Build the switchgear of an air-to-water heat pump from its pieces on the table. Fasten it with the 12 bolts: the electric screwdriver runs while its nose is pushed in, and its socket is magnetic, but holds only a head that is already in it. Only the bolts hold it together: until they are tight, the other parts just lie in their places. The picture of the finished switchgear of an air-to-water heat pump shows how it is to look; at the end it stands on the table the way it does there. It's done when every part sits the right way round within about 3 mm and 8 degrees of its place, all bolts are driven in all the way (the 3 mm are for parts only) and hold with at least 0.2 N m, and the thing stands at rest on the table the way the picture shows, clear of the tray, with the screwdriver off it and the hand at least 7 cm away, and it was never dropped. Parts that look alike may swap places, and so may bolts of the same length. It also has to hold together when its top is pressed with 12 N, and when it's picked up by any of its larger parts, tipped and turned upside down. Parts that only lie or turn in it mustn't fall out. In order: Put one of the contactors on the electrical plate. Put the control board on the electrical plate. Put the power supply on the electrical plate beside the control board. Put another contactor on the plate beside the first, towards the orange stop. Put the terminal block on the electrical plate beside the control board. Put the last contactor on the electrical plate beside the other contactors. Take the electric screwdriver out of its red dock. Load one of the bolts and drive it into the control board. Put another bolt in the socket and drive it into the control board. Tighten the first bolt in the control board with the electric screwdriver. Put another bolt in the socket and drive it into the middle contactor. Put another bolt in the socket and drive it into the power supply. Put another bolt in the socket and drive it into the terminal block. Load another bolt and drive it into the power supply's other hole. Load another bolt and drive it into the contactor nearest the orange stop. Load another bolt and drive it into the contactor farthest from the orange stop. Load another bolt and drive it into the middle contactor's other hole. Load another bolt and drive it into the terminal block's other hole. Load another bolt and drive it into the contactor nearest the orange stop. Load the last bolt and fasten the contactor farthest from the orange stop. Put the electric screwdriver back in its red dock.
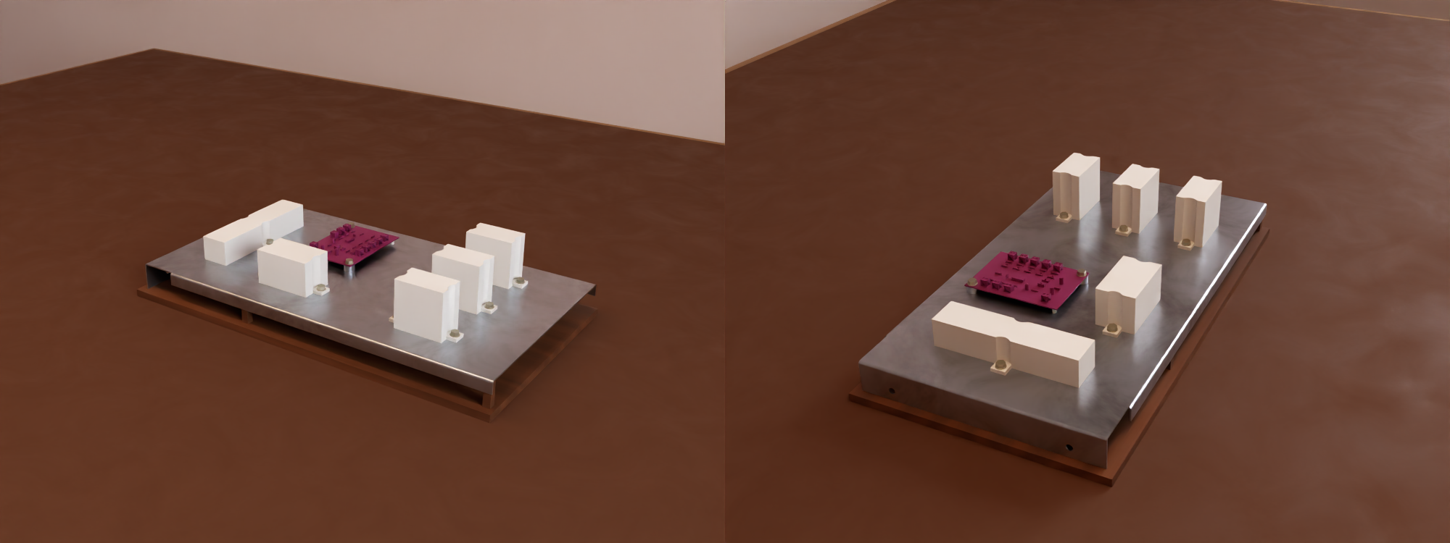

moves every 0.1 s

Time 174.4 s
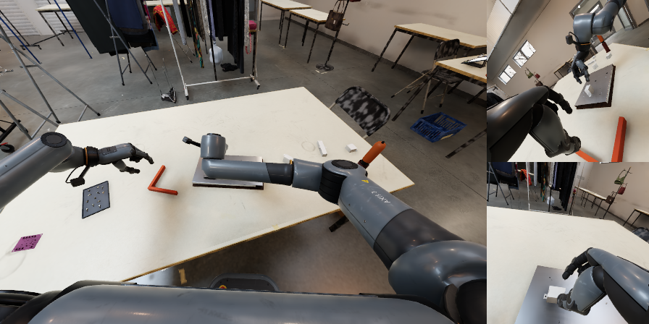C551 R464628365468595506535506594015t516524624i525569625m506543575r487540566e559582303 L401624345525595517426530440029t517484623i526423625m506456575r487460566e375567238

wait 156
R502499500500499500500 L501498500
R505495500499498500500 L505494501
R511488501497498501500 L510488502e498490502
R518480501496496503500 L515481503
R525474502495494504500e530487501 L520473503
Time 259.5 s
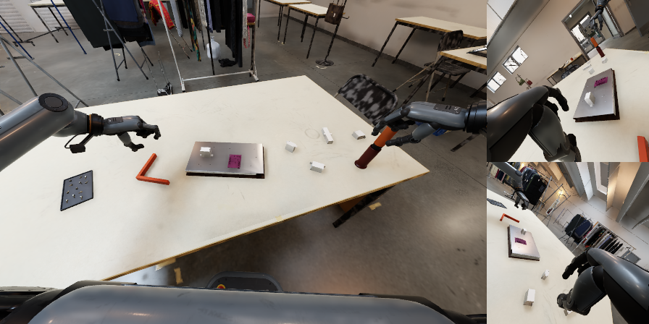C551 R599573332479594528437465570015t516524624i526569625m506544575r487540566e628567228 L415601355527595515420531448028t518484607i527423609m506456575r487460566e374557246

R510500490500502500500 L513499507500503500500 B500500426
R509499492500502500500 L509505503498501500500e503510507 B500500422
R508500493500502500500e497505495 L505513498497500500500 B500500419
R506500494500502500500 L503514496497501500500e502514501 B500500417
R505500495 L503510498 B500500416
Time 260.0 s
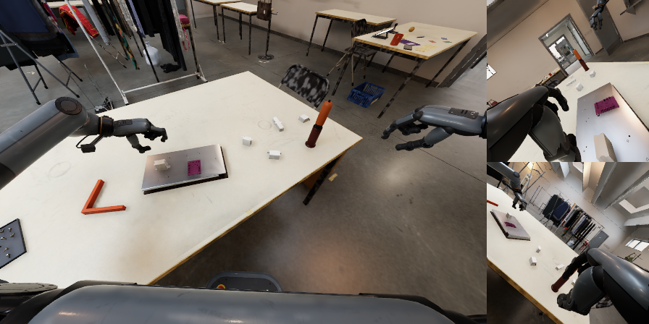C551 R603573328479594529440465572015t516524624i526569625m506544575r487540566e626570225 L419606355528596510419529449028t518484607i527423609m506456575r487460566e375563249

R503500497 L502505500499500500500e502512501 B500500415
R502499498 L502502500 B500500416
L501499500 B500500417
R499500500 L500496501501500500500 B500500419
R497500502 L499493501502500500500 B500500422
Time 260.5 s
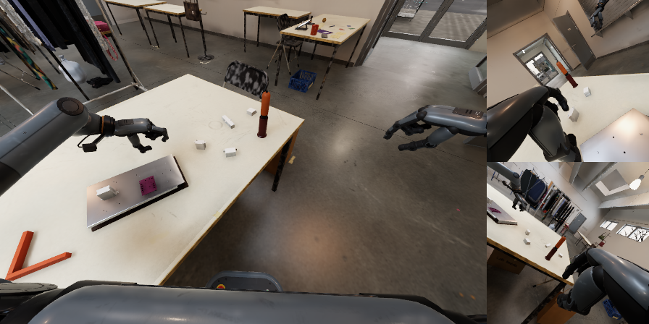C551 R604573328479594529440465572015t516524624i526569625m506544575r487540566e626571225 L419605356528596510419529449028t518484607i527423609m506456575r487460566e375566249

R496500504 L498490502502500500500 B500500425
R495500505500499500500 L497487503503500500500e499491499 B500500430
R493500506500498500500 L495487502503499500500 B500500434
R491500507500498500500 L492494497502498500500e497488492 B500500441
R490499508500498500500 L489500493501498500500 B500500447
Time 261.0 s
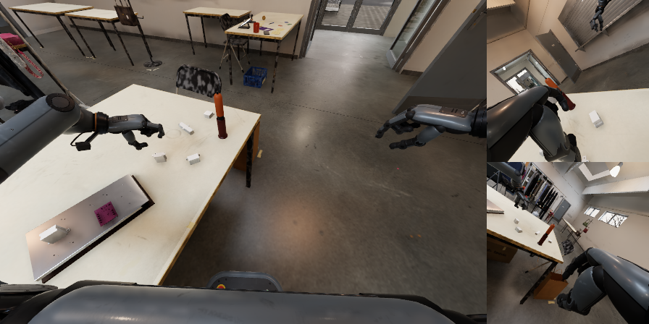C551 R600574331479594528438465570015t516524624i526569625m506544575r487540566e627570226 L417602356527595514420531449028t518484607i527423609m506456575r487460566e375563249

R488499509500497499500 L486501491500497500500e496489488 B500500453
R488500510500497499500 L485500491500497500500 B500500460
R487499511500497500500 L485500491500497500500e497489487 B500500468
R486499511500497500500 L484500490500497500500 B500500476
R485500511500496500500e502489512 L483500489500496500500e498488486 B500500484
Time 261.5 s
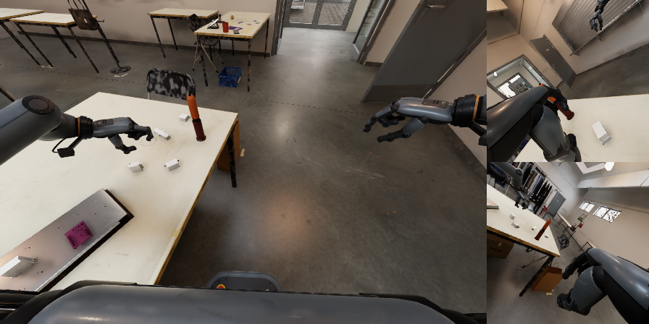C551 R593573336478594526434466567015t516524624i526569625m506544575r487540566e628566230 L408601351526595516423531444028t518484607i527423609m506456575r487460566e373557243

R484500512500496500500 L483500488500496500500 B500500492
R484500512501497500500 L484500489499497500500e499491486 B504500498
R487500509501497500500 L486501490499497499500 B512500501
R491500508500498500500 L490501495e499494492 B524500501
R495503507e502498504 L495503499 B536500500
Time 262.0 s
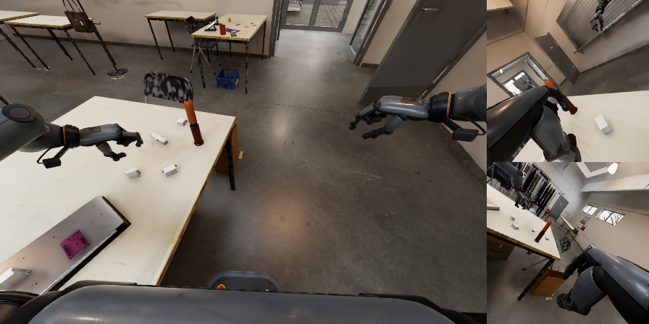C550 R587574342476594526431465563015t516524624i526569625m506544575r487540566e629562235 L402602346526595518426531440028t518484607i527423609m506456575r487460566e374554237

R499502505 L500501503 B546500499
Le500495501 B554500499
R501500500e500501499 B560500499
Le500497501 B564500499
B565500499
